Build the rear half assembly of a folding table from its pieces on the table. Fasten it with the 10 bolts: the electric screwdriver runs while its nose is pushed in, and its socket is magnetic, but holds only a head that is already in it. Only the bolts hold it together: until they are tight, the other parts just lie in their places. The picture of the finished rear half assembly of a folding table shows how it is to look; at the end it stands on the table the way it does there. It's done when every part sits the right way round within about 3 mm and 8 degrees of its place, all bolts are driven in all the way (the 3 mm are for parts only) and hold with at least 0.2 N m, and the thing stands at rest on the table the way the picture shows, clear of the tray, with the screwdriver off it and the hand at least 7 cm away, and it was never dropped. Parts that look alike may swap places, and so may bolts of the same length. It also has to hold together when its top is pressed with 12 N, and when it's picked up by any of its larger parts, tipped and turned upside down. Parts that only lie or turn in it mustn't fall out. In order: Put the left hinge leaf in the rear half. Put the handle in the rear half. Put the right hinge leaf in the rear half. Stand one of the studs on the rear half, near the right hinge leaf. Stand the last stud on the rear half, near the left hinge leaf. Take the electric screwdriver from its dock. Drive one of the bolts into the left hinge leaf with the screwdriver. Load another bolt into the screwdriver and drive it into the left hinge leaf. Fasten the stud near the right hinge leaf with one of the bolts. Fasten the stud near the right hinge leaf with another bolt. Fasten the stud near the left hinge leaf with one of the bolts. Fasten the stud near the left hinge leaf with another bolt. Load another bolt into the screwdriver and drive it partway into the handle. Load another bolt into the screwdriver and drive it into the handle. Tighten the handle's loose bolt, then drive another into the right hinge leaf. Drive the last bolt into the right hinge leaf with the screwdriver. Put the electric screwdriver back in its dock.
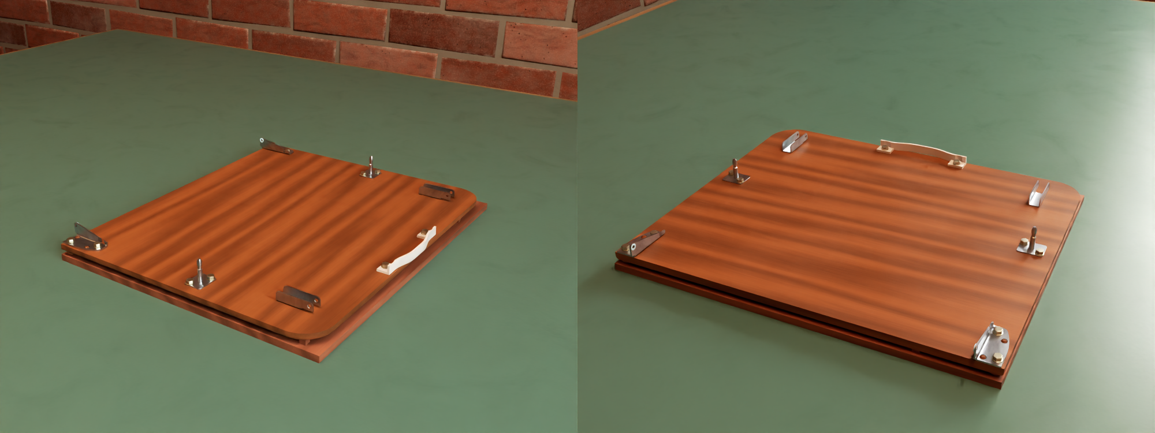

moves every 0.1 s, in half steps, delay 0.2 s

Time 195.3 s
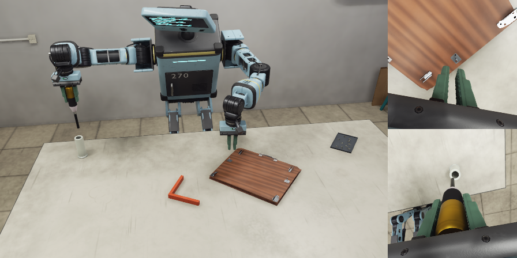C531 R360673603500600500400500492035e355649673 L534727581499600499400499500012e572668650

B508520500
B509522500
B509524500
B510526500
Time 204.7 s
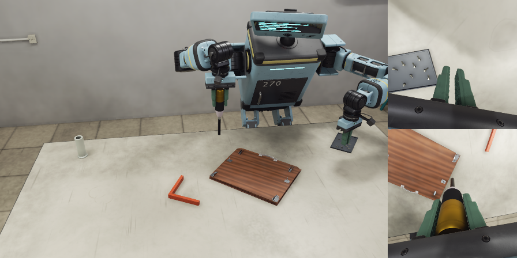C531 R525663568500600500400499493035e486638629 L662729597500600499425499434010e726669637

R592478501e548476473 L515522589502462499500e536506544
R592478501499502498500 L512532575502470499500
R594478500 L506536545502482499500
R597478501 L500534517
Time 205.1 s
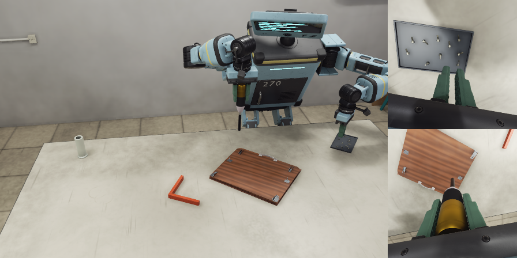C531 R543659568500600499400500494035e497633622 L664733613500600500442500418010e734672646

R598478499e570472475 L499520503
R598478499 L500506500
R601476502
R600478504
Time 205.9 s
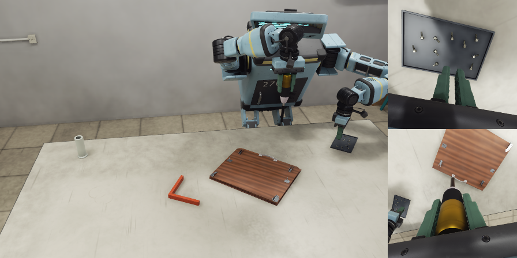C531 R587650568500600500400500494035e529624613 L665738616500600500445501417010e734674647

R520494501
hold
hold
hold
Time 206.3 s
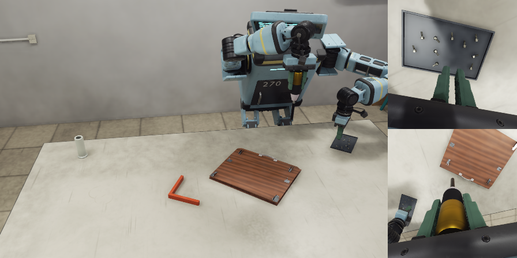C531 R591649568500600499400500495035e535623613 L665738616500600500445500417010e734674647

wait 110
L500494500
L500478500
L503464501500510500500
L507460502500530500500
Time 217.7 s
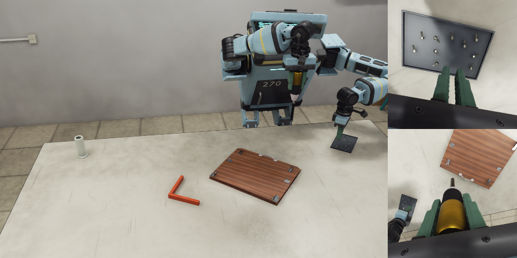C531 R591649568500600499400500495035e535623613 L665737616500600500445501417010e735673647

L512468504500550500500e511476511
L515484505500558500500
L515498505500562500500
L515500505500562500500
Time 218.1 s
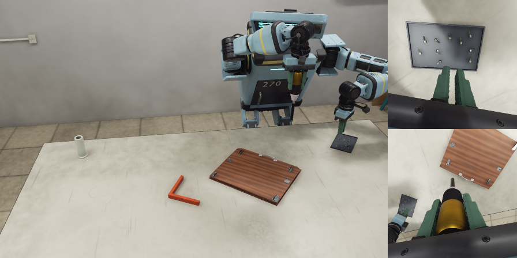C531 R591649568500600499400500495035e535623613 L666729616500600500424500434010e736669649

L515500505500562500500
L516500507500562500500
L515500505500562500500e510492515
L515500505502562499500
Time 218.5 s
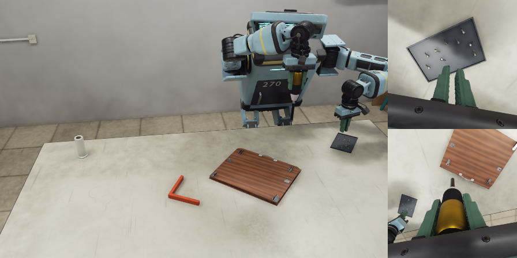C531 R591649568500600499400500495035e535623613 L670729617500600500403500476010e739669653

L515500505502562499500
L515500505500562500500
L515500505500562500500
L516500507500562500500
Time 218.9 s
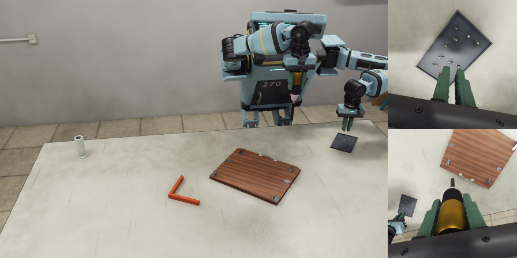C531 R591649568500600499400500495035e535623613 L673729618500600500404500529010e740668656

L516502507500562500500e509492518
L515502505500562500500
L515500505500562500500
L515500505500562500500
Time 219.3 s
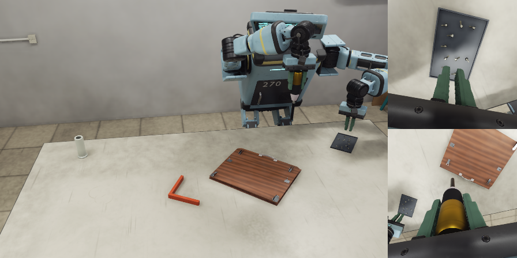C531 R591649568500600499400500495035e535622613 L677730620501600500428500569010e742667659

L515500505500562500500
L515502505500562500500
L515502505500562500500
L514502503500562500500e506492515
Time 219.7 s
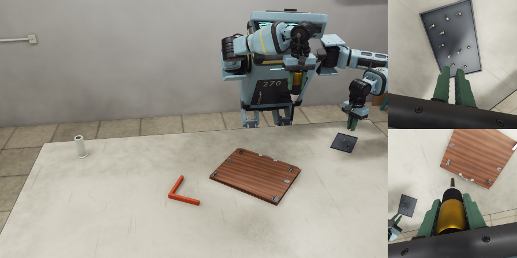C531 R591649568500600499400500495035e535623613 L679730621501600500461500592010e744668663

L514506503500562500500
L514520503500558500500
L513534506502548499500
L508534503500528500500
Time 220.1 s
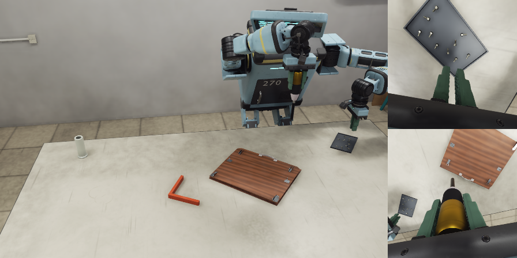C531 R591649568500600499400500495035e534622613 L683732622500600500512500599010e745667666

L503530503500510500500
L501516502
hold
hold
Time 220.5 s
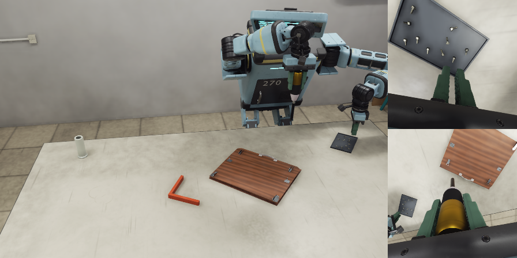C531 R591649568500600499400500495035e534622613 L684738622500600500525500597010e745669667

hold
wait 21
L500504500
L498516501
L498526501
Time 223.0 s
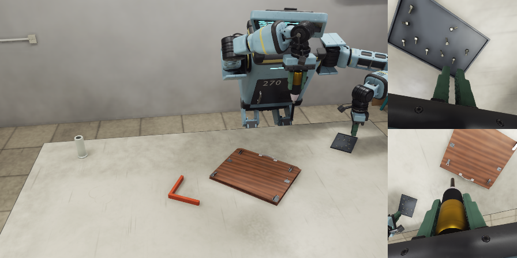C531 R591649568500600499400500495035e534622613 L684738622500600500525500597010e745669667

L502528499498500501500
L502524499
L502516499
L500510500
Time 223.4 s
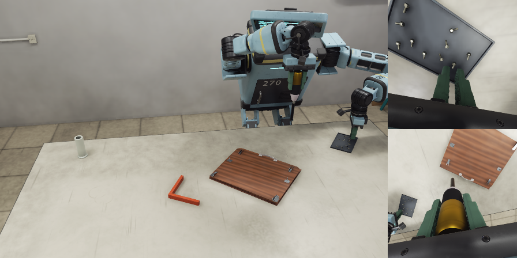C531 R591649568500600499400500495035e534622613 L684744622500600500525500597010e745671667

L500508500
L500506500
hold
L502504499500500500490
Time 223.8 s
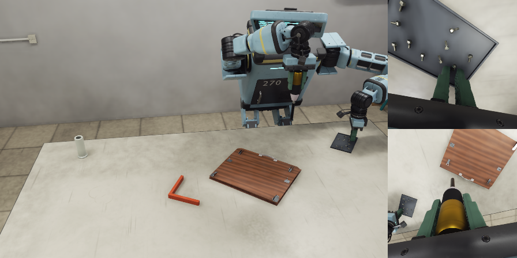C531 R591649568500600499400500495035e534622613 L684745622500600499525501597010e745672666

hold
hold
L500504500
hold
hold
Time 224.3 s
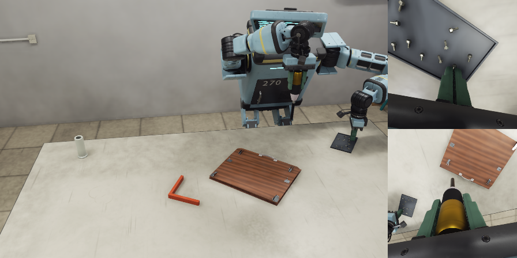C531 R591649568500600499400500495035e534622613 L684745622500600500525500597002e745672667

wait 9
L500490500
L499474498501500502500
L483450489500498506500
L463434482499496513500
L441442469498494522500
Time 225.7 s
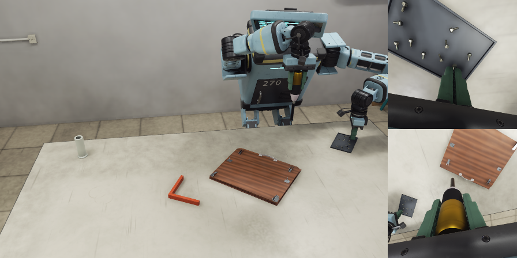C531 R591649568500600499400500495035e534622613 L683740621498600500524501597002e745670667

L424460458500494532500e486492465
L415470451499492537500
L413472448499492537500
L410472449499492537500
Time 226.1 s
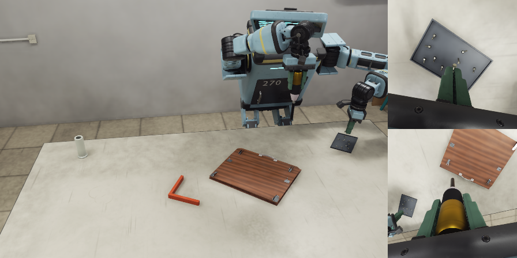C531 R591649568500600499400500495035e534622613 L668730613477597498518506598002e742669659

L405472449499492537500
L404472451502492538500e470514456
L405470453502492538500
L409470452502492538500
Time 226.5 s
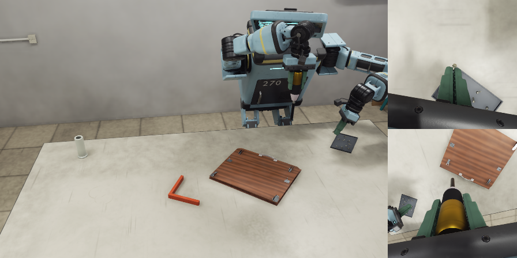C531 R591649568500600499400500495035e534622613 L647723602452587497510509599002e736672649

L411472453502492538500
L413472452502492538500
L415470451502492538500e460528462
L415468451504494537500
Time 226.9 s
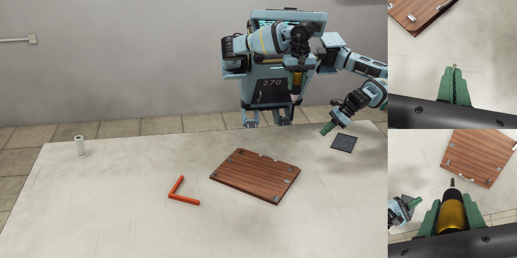C531 R591649568500600499400500495035e534622613 L630717593432573495503509600002e728678641

L415466451504494537500
L414466449504494537500
L416468449504496537500
L419470452503496535500
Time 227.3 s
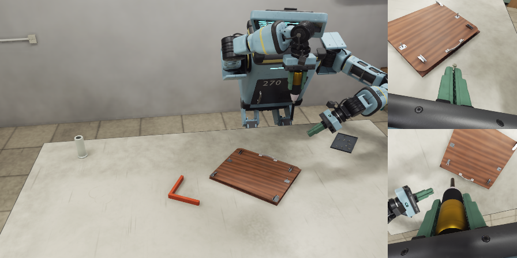C531 R591649568500600499400500495035e534622613 L609709581413549494496505600002e717686632

L425474456504496533500
L444480466503496525500
L461486476503498518500
L480492488
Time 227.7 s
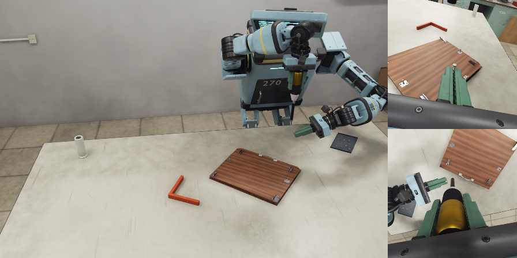C531 R591649568500600499400500495035e534622613 L594704572405529493493501600002e702695627

L494498496
hold
hold
hold
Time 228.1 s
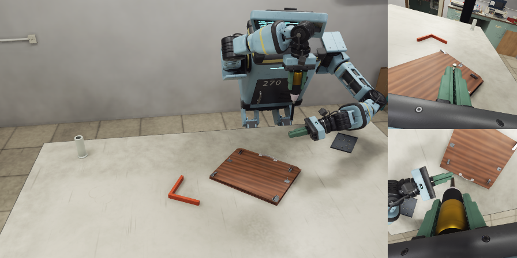C531 R591649568500600499400500495035e534622613 L590702569403524493493500600002e699697626

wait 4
R500506500
R500516500
R500530500
R500542500
R500542500
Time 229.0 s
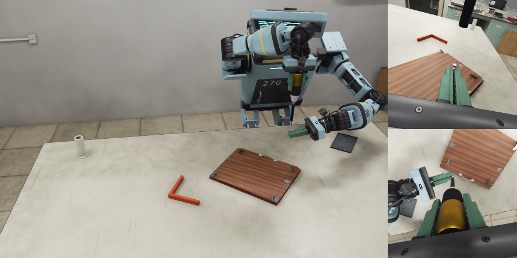C531 R591651568500600499400500495035e533624612 L590702569403524493493500600002e699697626

R501532502501498497500
R501518502
R501506502500500500500
hold
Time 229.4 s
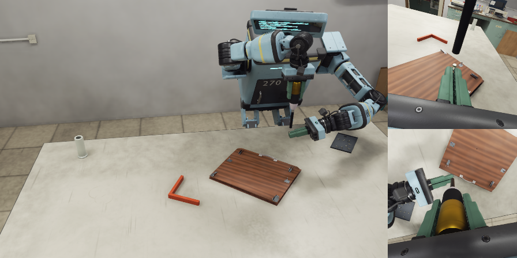C531 R591660568501600499400501494035e530628610 L590702569403524493493500600002e699697626

hold
hold
hold
hold
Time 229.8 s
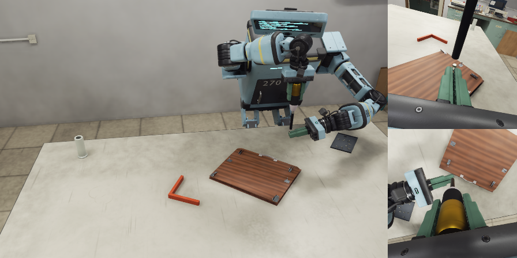C531 R591660569500600499400500494035e530628610 L590702569403524493493500600002e699697626

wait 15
L502498499
L503490497
L505486496
hold
L502496499
hold
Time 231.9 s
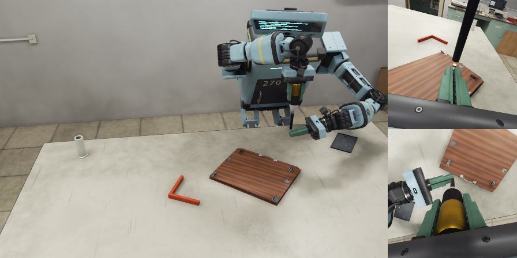C531 R591660569500600499400500494035e530628610 L591700569403524493493500600002e700696626

hold
hold
hold
L500496500
L498494501
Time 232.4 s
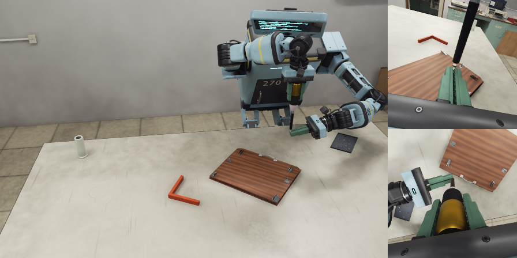C531 R591660569500600499400500494035e530628610 L591700569403524493493500600002e700696626

L498492501
L498494501
L500494500
L502496499
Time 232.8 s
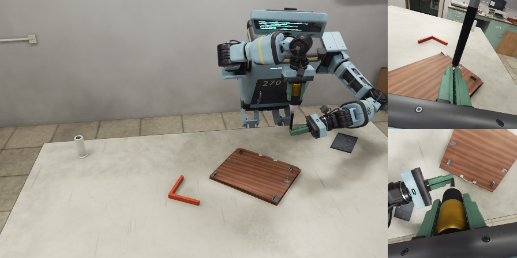C531 R591660569500600499400500494035e530628610 L591699569403524493493500600002e700695626

R500498500 L502496499
L503496501
L500494500
hold
